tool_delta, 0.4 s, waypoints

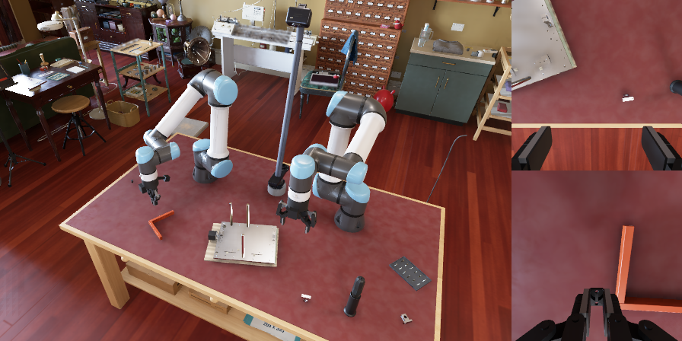R -477 1151 1246, -1 100 1, 64 2 -76, 12. L 162 939 888, -1 100 -1, 91 0 -42, 85. Camera 1252, 1 61 79, 100 -2 0

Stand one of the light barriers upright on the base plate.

R544637487499501529495 L500500500500500500500
